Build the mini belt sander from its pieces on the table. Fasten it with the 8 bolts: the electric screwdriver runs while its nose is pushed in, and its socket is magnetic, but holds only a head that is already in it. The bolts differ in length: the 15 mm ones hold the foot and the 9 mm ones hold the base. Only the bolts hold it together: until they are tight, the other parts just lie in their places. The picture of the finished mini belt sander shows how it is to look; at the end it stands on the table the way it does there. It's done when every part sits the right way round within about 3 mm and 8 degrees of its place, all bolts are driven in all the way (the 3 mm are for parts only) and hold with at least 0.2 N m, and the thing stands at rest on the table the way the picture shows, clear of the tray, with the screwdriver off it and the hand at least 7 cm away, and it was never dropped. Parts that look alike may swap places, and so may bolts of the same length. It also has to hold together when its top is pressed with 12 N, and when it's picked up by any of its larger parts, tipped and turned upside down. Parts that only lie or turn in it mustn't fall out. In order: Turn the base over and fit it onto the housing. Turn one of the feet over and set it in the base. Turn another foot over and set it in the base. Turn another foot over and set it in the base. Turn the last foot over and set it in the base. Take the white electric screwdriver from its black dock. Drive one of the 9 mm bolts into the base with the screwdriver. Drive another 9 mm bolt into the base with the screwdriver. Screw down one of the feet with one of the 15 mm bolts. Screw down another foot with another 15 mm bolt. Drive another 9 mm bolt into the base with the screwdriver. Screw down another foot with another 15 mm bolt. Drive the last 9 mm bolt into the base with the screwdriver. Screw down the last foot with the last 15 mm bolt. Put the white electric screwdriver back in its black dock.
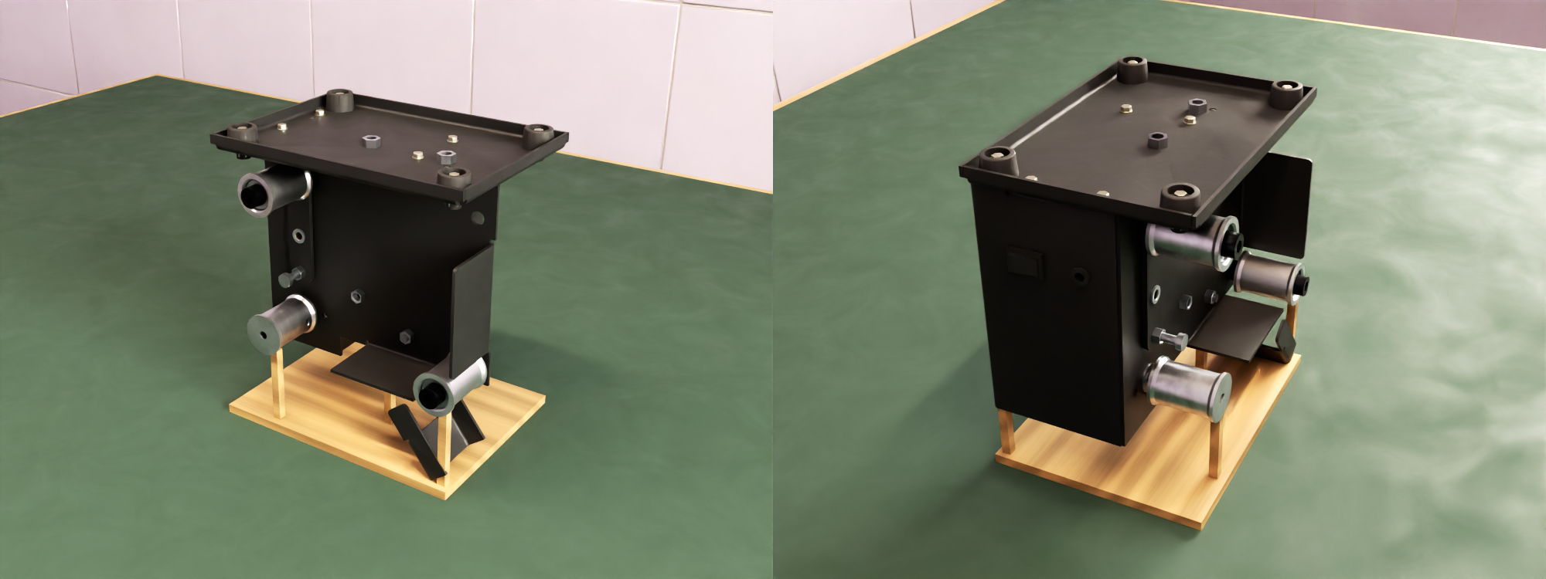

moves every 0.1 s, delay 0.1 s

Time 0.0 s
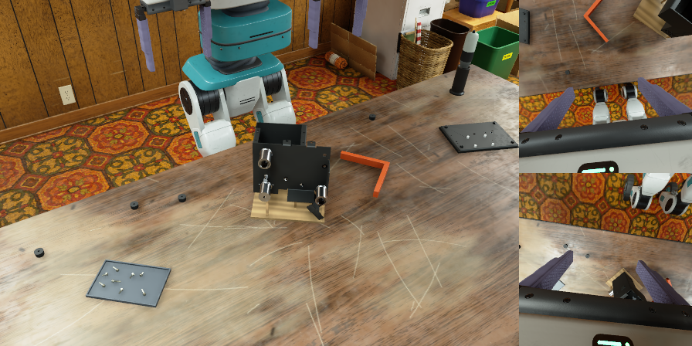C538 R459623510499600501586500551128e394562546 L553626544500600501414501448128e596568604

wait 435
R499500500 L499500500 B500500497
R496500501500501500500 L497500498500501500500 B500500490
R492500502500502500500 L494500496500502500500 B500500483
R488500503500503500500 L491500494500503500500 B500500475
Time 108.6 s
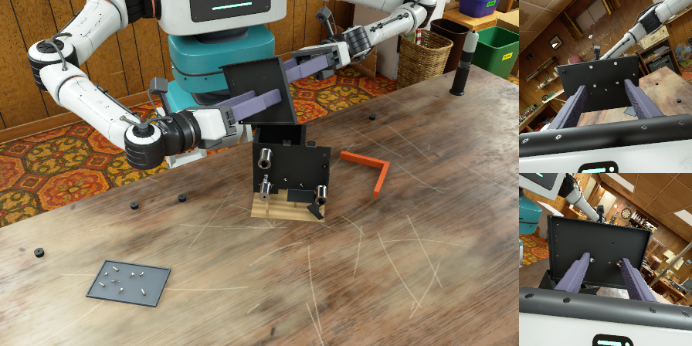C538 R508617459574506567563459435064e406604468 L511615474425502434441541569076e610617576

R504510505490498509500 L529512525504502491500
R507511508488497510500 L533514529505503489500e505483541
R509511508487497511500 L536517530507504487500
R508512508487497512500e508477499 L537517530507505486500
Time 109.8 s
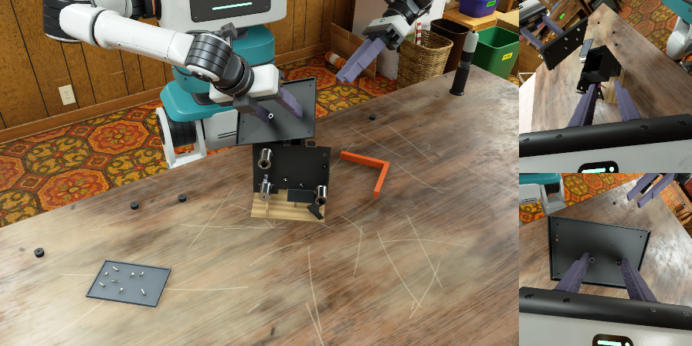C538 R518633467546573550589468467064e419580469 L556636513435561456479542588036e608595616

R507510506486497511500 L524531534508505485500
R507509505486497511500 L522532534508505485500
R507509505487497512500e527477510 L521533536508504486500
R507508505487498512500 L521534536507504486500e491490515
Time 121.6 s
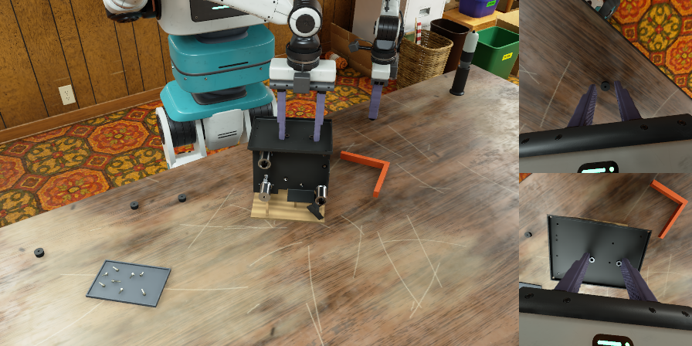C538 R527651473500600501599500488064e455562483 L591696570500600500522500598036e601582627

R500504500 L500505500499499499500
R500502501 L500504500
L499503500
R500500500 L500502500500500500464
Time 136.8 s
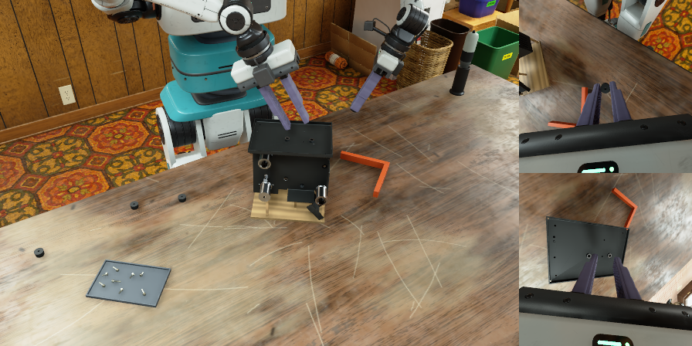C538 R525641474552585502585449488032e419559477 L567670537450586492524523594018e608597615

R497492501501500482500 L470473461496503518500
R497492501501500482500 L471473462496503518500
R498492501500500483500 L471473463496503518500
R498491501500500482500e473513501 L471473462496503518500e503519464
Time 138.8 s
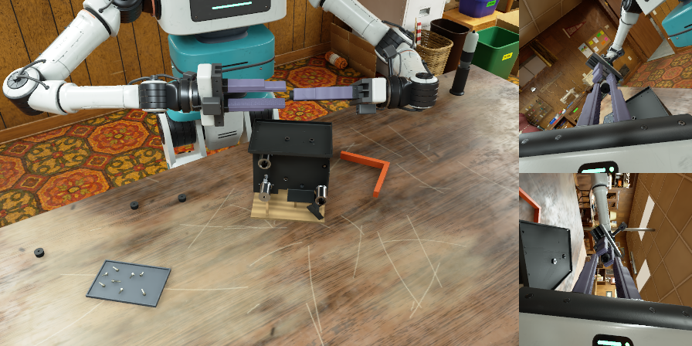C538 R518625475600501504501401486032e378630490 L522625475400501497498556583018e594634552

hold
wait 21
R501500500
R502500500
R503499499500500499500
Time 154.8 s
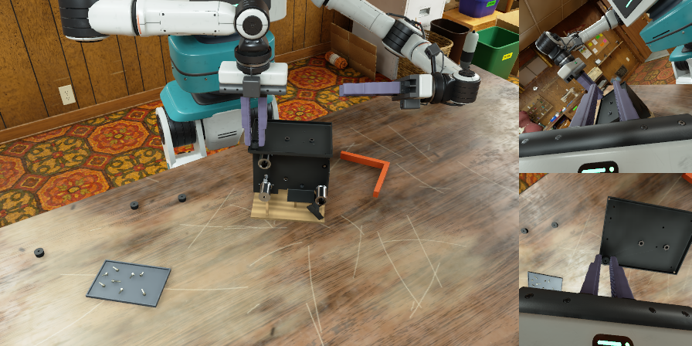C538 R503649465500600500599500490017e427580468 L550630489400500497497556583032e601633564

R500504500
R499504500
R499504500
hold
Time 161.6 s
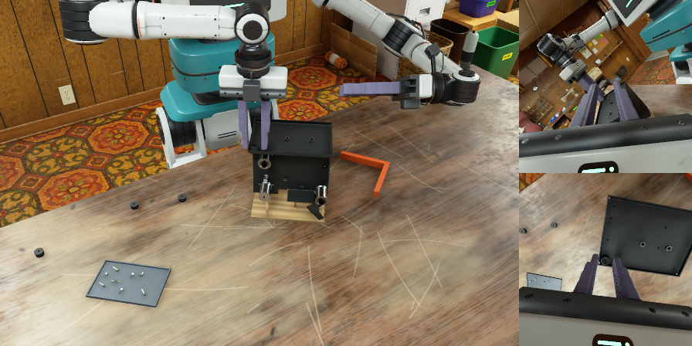C538 R502650465500600500599500490029e427581468 L550630489400500497497556583032e601633564

R490492502500500500507
R482495504
R474502507
R467511508
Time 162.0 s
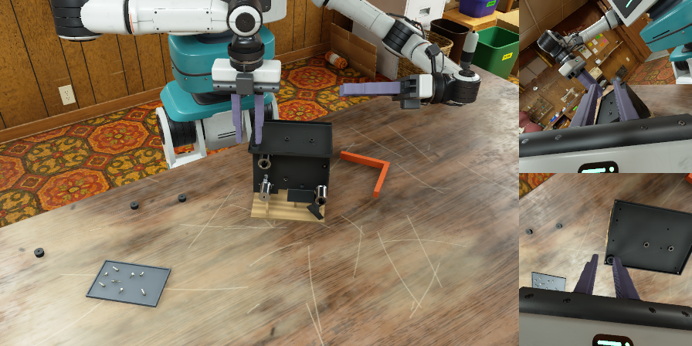C538 R498647466500600500599500490036e422580469 L550630489400500497497556583032e601633564

R464520509e465507503
R463527510
R464531511501500501500
R465534512
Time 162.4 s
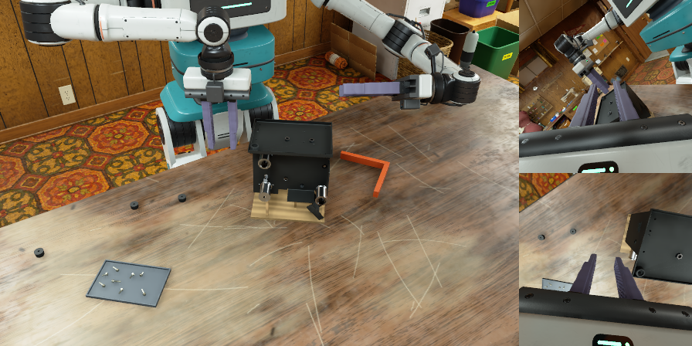C538 R483655470501600500599499490036e407583470 L550630489400500497497556583032e601633564

R467536511
R468536510
R471537509e476515509
R475539507
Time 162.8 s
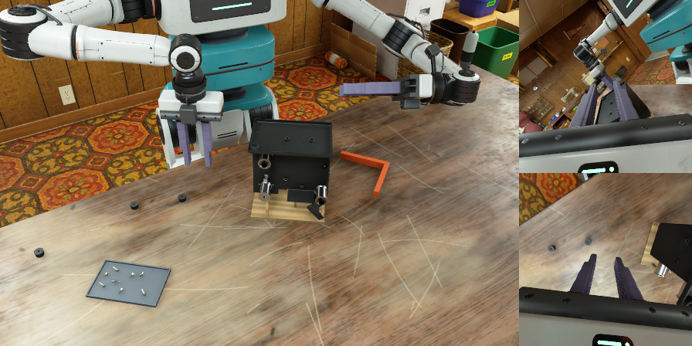C538 R468671475500600501599500490036e393591473 L550630489400500497497556583032e601633564

R479538504
R482535504
R488529504
R494522502
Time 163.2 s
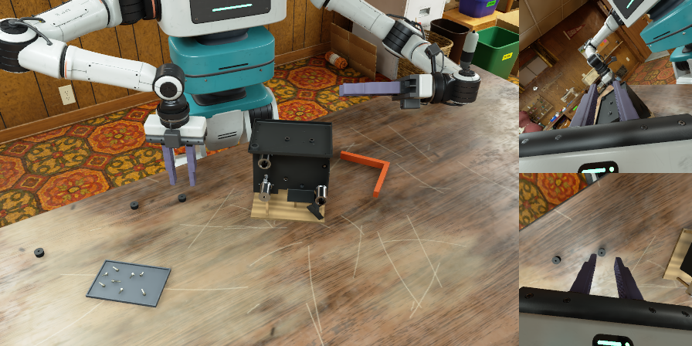C538 R458688477500600501599500490036e386598476 L550630489400500497497556583032e601633564

R497515500
R499509499
R501505499
hold
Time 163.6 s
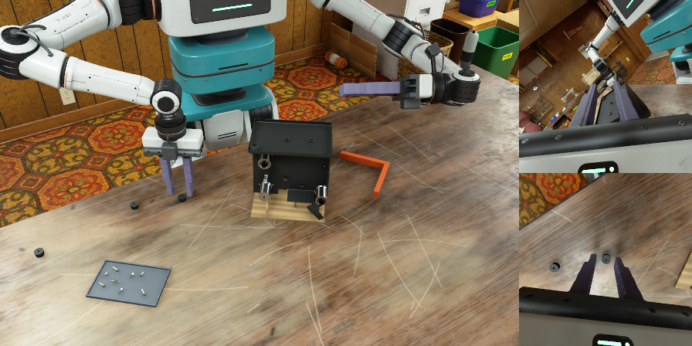C538 R456695477500600501599500490036e385602476 L550630489400500497497556583032e601633564

hold
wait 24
R500501500
R500502500
R500504500
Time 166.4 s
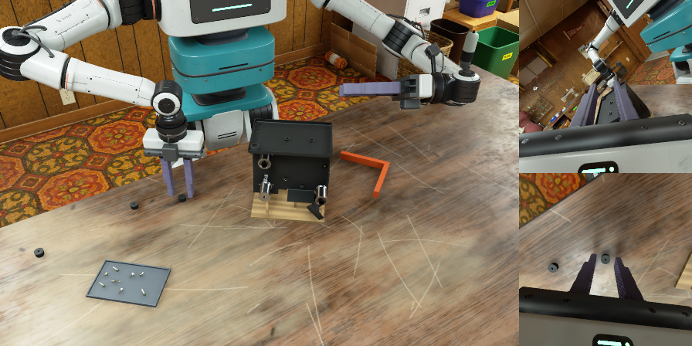C538 R457696477500600501599500490036e386602476 L550630489400500497497556583032e601633564

R500505500
R500505501
R500505501
R500504500
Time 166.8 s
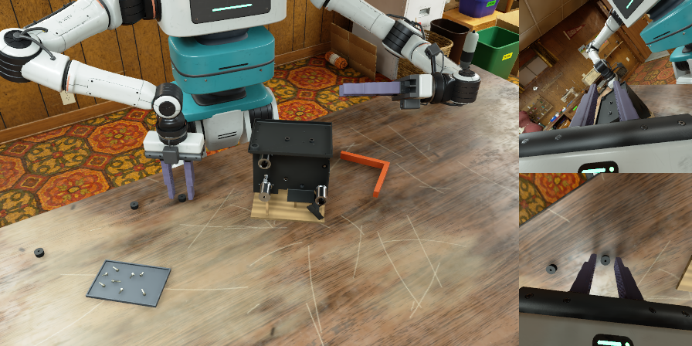C538 R457697477500600501599500490036e386603476 L550630489400500497497556583032e601633564

hold
R500500500501500500500
R500500500501500500464
hold
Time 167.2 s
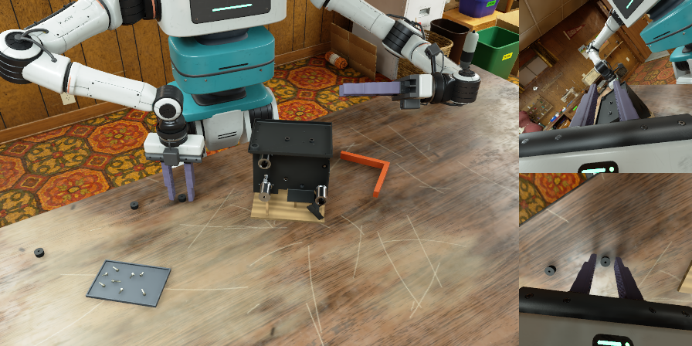C538 R457698477500600502599500490036e386603476 L550630489400500497497556583032e601633564

hold
hold
hold
hold
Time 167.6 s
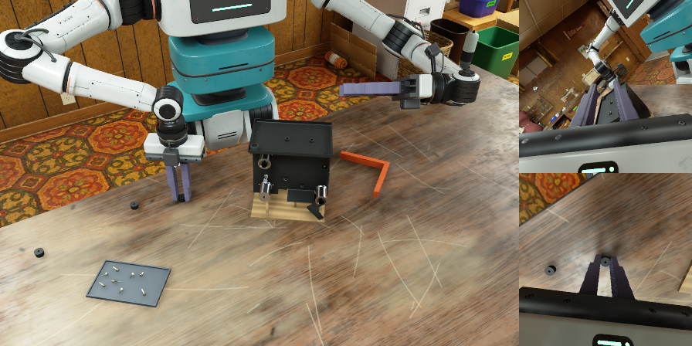C538 R457698477500600502599500490018e386603476 L550630489400500497497556583032e601633564

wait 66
R500499500 L498500499
R500497499 L495499497
R500494499e501494500 L491497494
R501489500 L485495489
R504484500499500498500 L477495485
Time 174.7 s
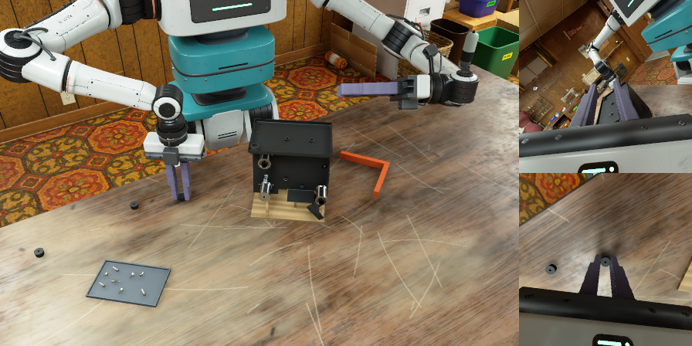C538 R457696477500600502599500490018e386601476 L547628487400500497497556583032e599632561

R507479500499499494500 L471494481
R511474500499498491500 L469491480
R516473500498498488500 L470492483
R520472499498498485500 L474495487e494503488
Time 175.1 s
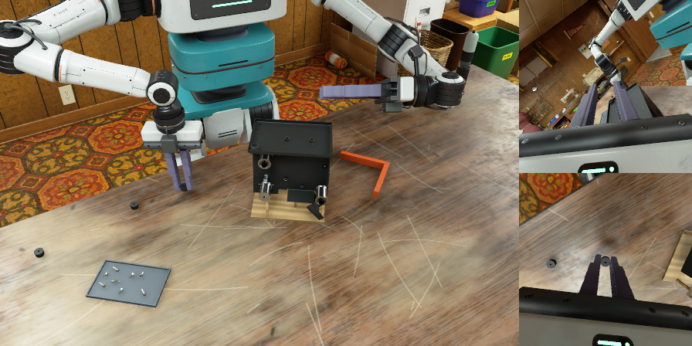C538 R460688477508600500599492491018e382599478 L536626479400500497498556583032e596633555

R522470499498497483500e478496517 L480497492500500501500
R522469499497497481500 L487498497
R523469499497497481500 L492499499
R523469499498496482500 L496501500
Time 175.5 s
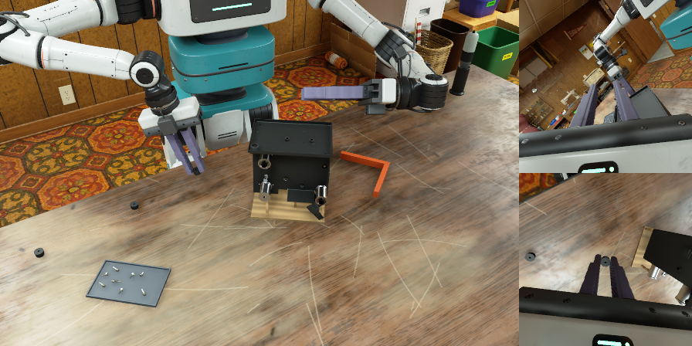C538 R469675477533594497594467496018e373597485 L527624475400499498498556583032e594635551

R523469499498496482500
R523468500497497481500
R523468500497497481500
R522468498497497481500
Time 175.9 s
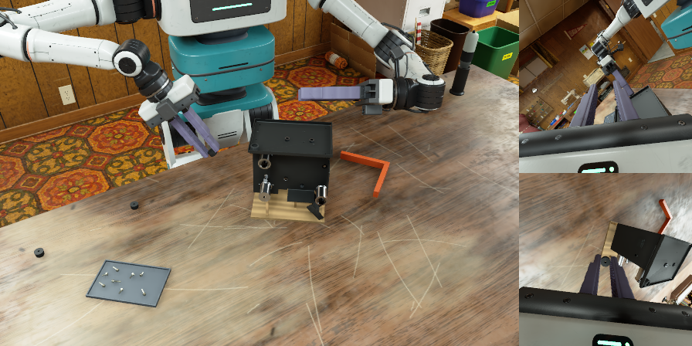C538 R480659477560580496580440503018e365598493 L526625475400499497497556583032e593635551

R522468497497497481500 L500500500
R523469498497497482500e496499506
R525470499498497482500
R527474500498496481500
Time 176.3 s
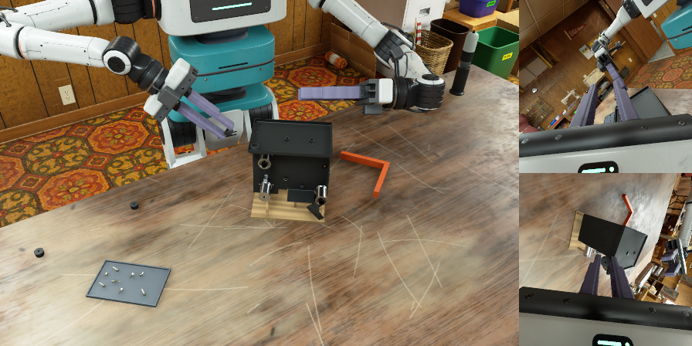C538 R489646476578562496562422509018e363598495 L526625475400499497497556583032e593635552

R529478500497496481500
R531479500497497481500
R533480499497497481500
R533483498497497482500
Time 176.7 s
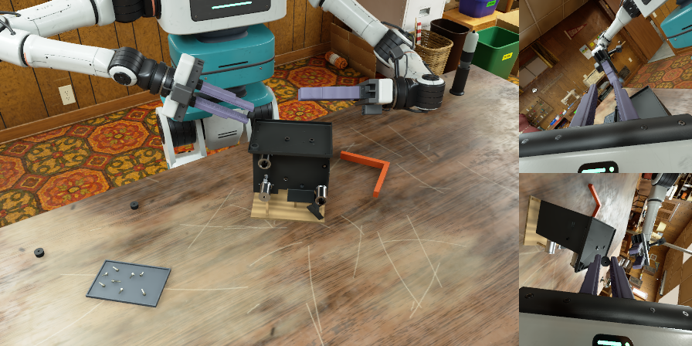C538 R504635476594534500534407516018e368603490 L526625476400499497497556583032e593635552

R531485498497497483500
R528486500497498485500
R523487500498498487500
R518489500498498489500
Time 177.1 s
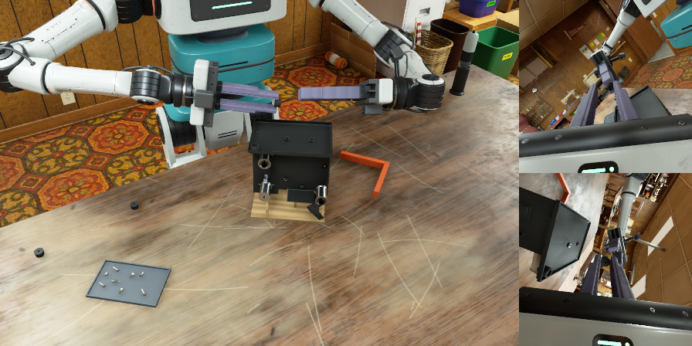C538 R517628476599511503510403520018e377621486 L526625475400500497497556583032e593635552

R512493500499499492500
R507496500500500495500
R503498500
hold
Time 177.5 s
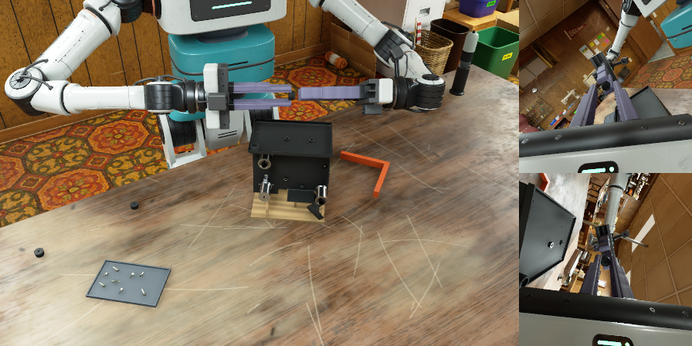C538 R522625475600501504500402521018e381630488 L526625475400500497497556583032e593635552

hold
hold
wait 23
L499500500
L497500500
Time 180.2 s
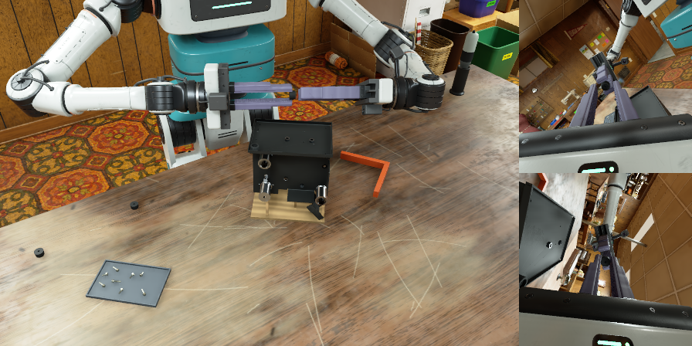C538 R522625475600500504500402521018e381630487 L526625475400499497497556583032e593635552

L495501500
L494500499500499499500
L494500499
L496500500
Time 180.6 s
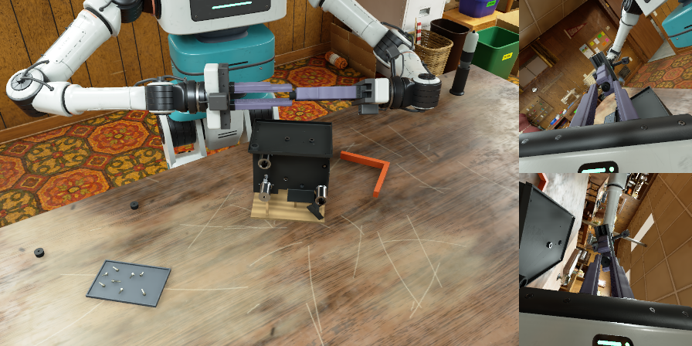C538 R522625475600500504500402521018e381630487 L523625475400500496497556583032e593635552

L497501500
hold
hold
L500500500500500500468
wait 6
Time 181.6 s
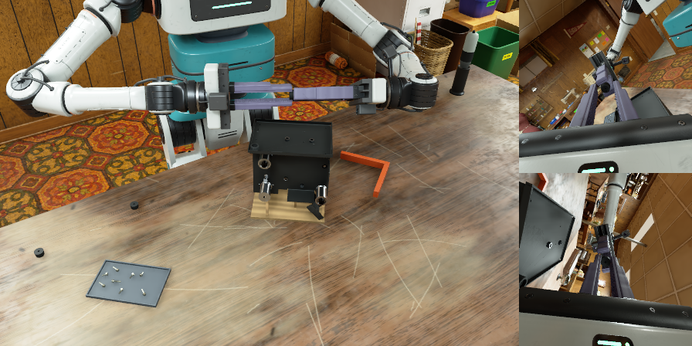C538 R522625475600500504500402521018e381630487 L522625475400500496497556583032e593635552

hold
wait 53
R500500500499500500515
R500500500499500500513
R500500500500500500500
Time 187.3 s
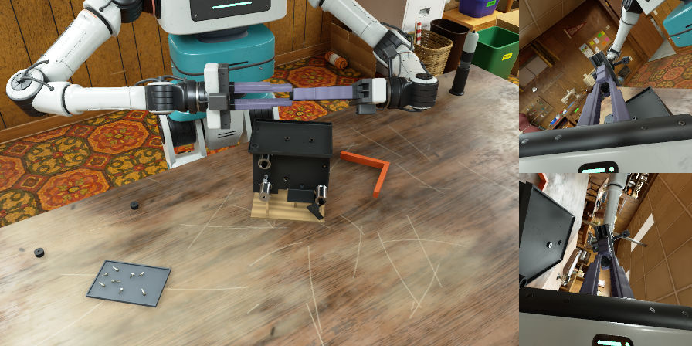C538 R522625475600501504500402522018e381630487 L522625475400500496497556583017e593635552

hold
hold
hold
hold
R499500500e500505502 L501500500
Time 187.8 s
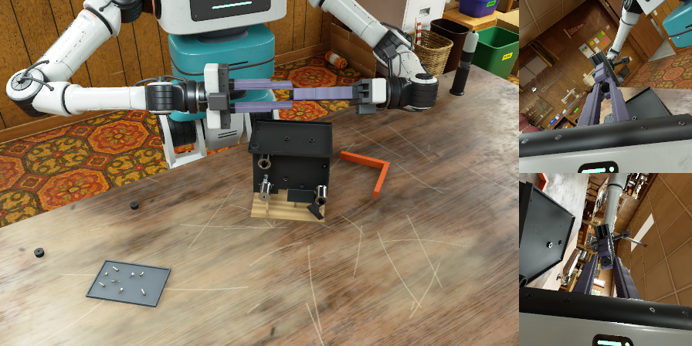C538 R522625475600501504500402521031e381630487 L522625475400500496497556583017e593635552

R497500500 L503500501
R493501501 L506500501
R488502500500500502504e490503510 L510500501500500498500
R482507499500501505500 L512502502500500496500
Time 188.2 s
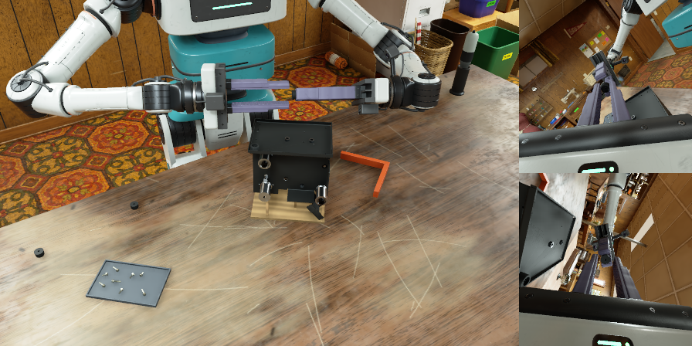C538 R519625476600501505500402521031e380632489 L524625476400501496497556583017e593636552

R476511499501501507500 L512504502500500493500
R472517499501501511500 L510506502500500489500
R470523499502502514500 L507507503500500485500e511481500
R469525499502502516500 L504508504500500483500
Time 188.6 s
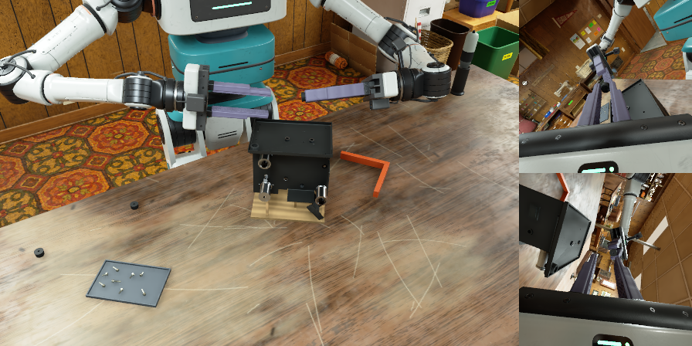C538 R507633475598518502517403519035e368622495 L529627477402517496507555583017e597629553

R468525498502502518500 L504508504500500482500
R466526497502502519500 L505508504501500481500
R465528498502502519500 L505508504501500481500
R464529498502502518500 L505508504500500482500
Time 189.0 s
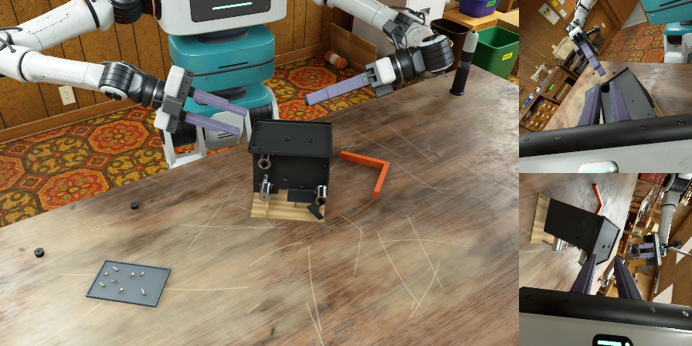C538 R492645474590544500544411516035e360610500 L531631478410544496522550584017e601621553

R465527498502502518500 L505508504500501482500
R466526498502502519500 L505508504501500482500
R466526497502502519500 L505507504501500482500e502480495
R465527497502502518500 L506507504500500481500
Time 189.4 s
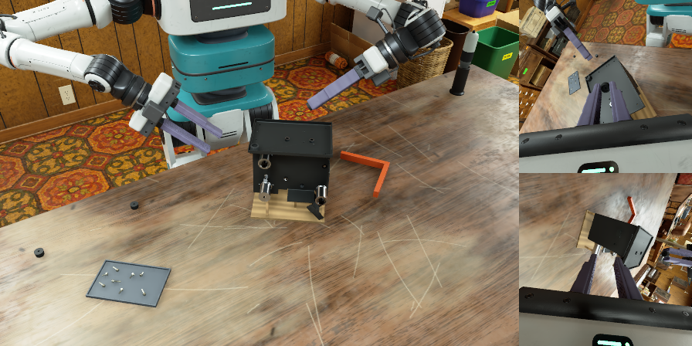C538 R476656473574567498567426512035e357605504 L533635480426567497534542584017e602614551

R464527498502502518500 L507507504500500481500
R463526499502503519500 L506507504501500482500
R464525498502503519500 L507506504501500482500
R465525498502502519500 L507506504500500481500
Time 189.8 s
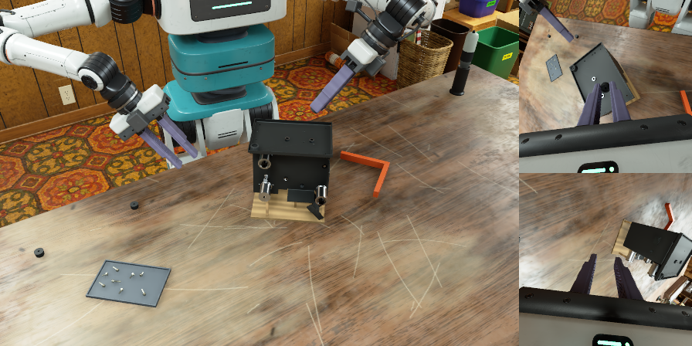C538 R462667472556583498583445507035e356604505 L536637482445583498544531584017e601608548

R465525499502502519500 L506506504500501482500
R465525500502502519500 L507505504501501482500
R464524500502502518500 L507505504501500482500
R464524499502502518500 L507505504500500482500e493483489
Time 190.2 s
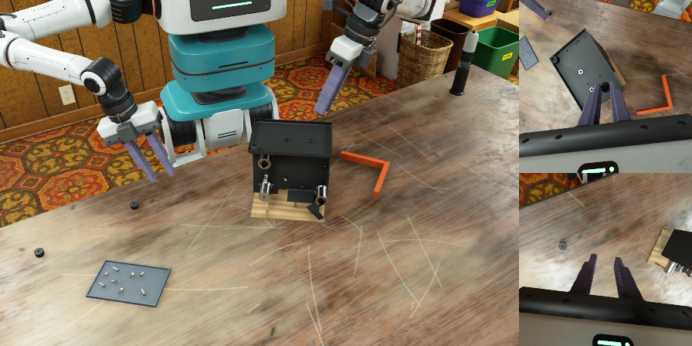C538 R447678471530595499595470503035e357605504 L539640484470595499551517584017e599602544

R465524499501502518500 L507505504500500483500
R470524499501502515500 L506507504500500485500
R476523500501502512500 L504510503500500488500e494487494
R484520500501501509500e505507494 L503511502500500492500
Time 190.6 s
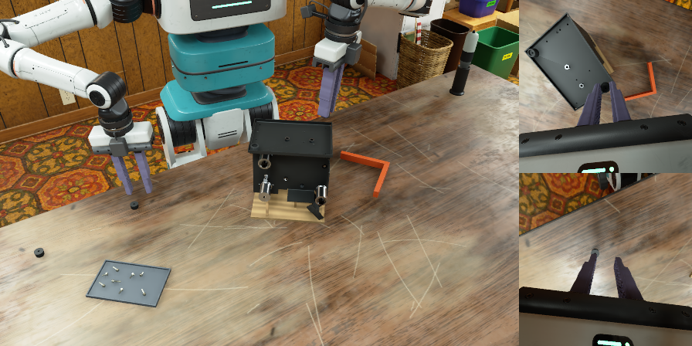C538 R431690471505600501600495499035e360610501 L542644485496600499554503584017e595594539

R491516500501501505500 L502512502501500496500
R496511499500500502500 L501511502500500498500
R499508500 L501508500500500499500
R500503500 L500503500
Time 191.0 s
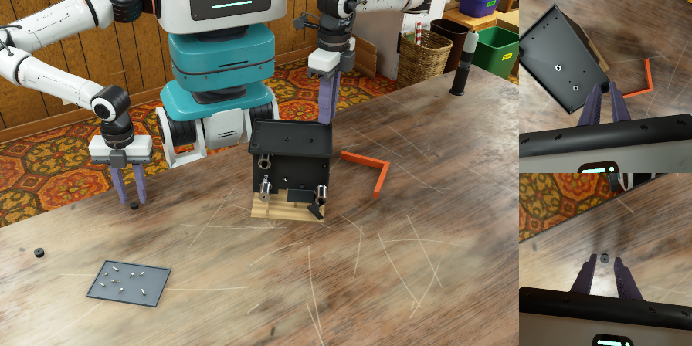C538 R429695471500600501600500499035e361611499 L543648486501600499553500584017e595594538

hold
L500500500
R500500500
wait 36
R500501500
L500501500
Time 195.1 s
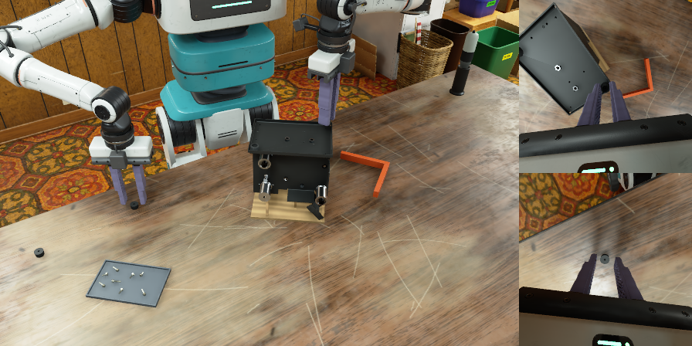C538 R429695471500600501600500499035e361611500 L542648486501600500554500584017e595594538

R499502500 L500502500
R499504500 L500504500
R499505500500501501500 L499505500
R500505500 L499505500
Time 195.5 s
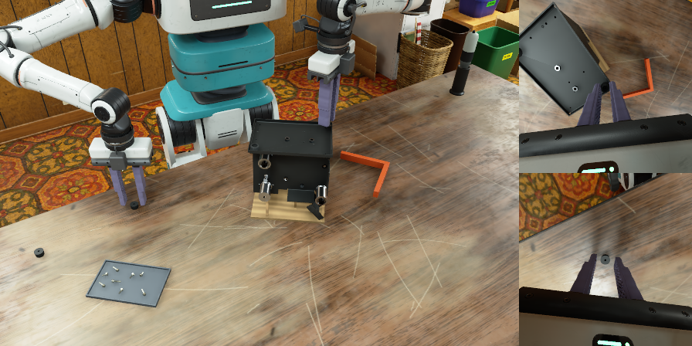C538 R428696471500600501600500499035e361611500 L542649486501600500554500584017e595595538

R500505500 L500504500
R500504500
R500502500 L500501499
R500501500
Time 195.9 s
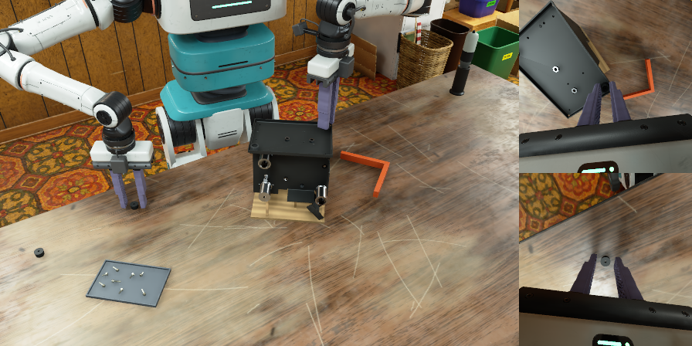C538 R428698471499600501600501498035e362612499 L542651486501600500554500584017e595596538

hold
R500500500500500500464 L500500500500500500514
L500500500500500500512
hold
hold
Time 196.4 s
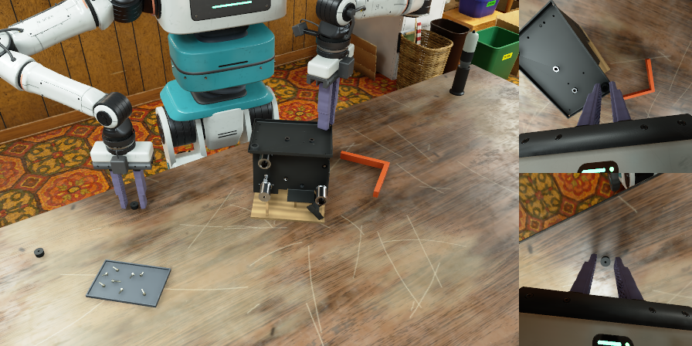C538 R428699471499600501600501498035e362612499 L542651486501600500554500584019e595596538

hold
hold
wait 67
L500499500
R500498500 L500497500
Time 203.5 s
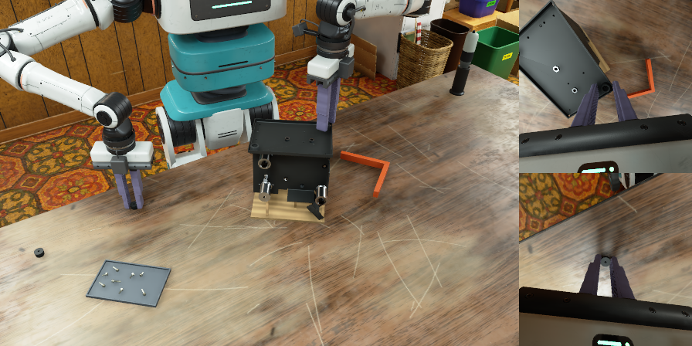C538 R428699471499600501600501498019e362612499 L542651486501600500554500584029e595596538

R500494500 L500494500
R501490500 L499491499499500501500
R503486500501500499500 L497488499497501502503
R507482500504500497500 L495486498495502504500
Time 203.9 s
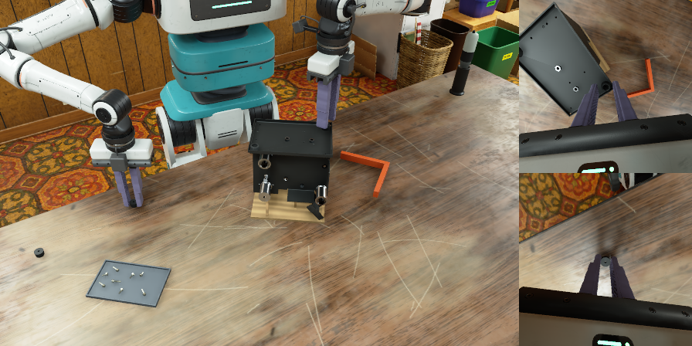C538 R428696471499600501600501498019e361611499 L542649486500600499554501584029e595595538

R511480500507501495500 L492486497492502506500
R517479501509502492500 L488489495489503509500
R522479501511502491500 L486490494488504511500
R526480502513502490500 L486490494487504511500
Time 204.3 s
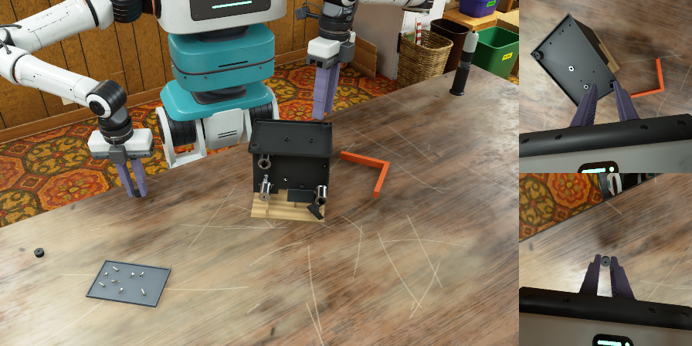C538 R433688471507599510600493496019e362610498 L538643484491599487556516582032e598595542

R528481502514502489500 L486490494486504511500
R528480500514502488500 L485490494485505512500
R528480500515503488500 L485490494486505512500
R529479501515503488500 L485490494486504512500
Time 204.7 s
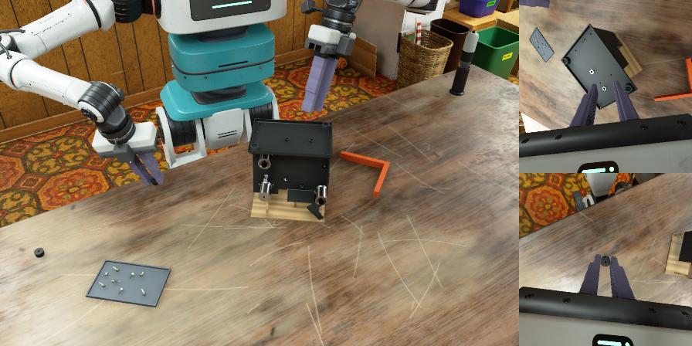C538 R445679471523593530597478491019e366613493 L532638481473591468556542571032e604599551

R529478501514502489500 L485490495486504512500e511511524
R528478501514502489500e513506488 L485489496485505512500
R527478501514503488500 L485488496486505512500
R527478500514503488500 L485488496486504512500
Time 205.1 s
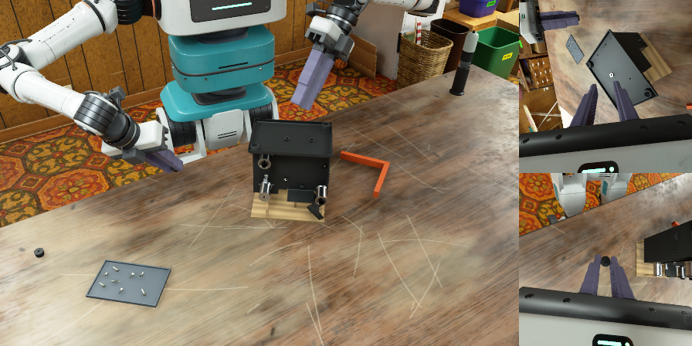C538 R458669472540578548592466480019e373616488 L525634479456575452551566556032e608605561

R526479500514503489500 L485489496486504512500
R527477500514502489500 L486489495485504512500
R527476500514502488500 L487488495485505512500
R526476500514503488500 L486489496486505512500
